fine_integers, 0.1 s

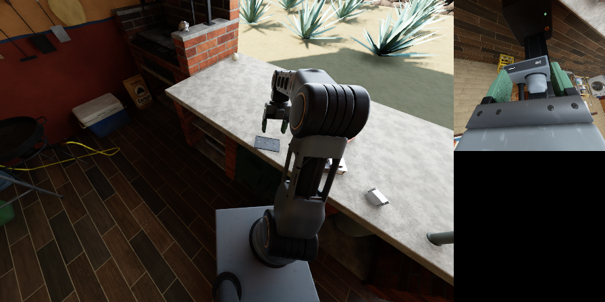R 451 -67 250, -42 7 -90, -14 -99 0, 70. Base. Head -4 54. Camera 13 161 716, 59 -4 -81, -7 -100 0
45103,-6748,24982,-30234,2190,6775,7019,0,0,0,-687,9433

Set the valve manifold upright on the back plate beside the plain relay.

45096,-6843,24976,-30242,2204,6770,7019,11,-1,-1286,-708,9427
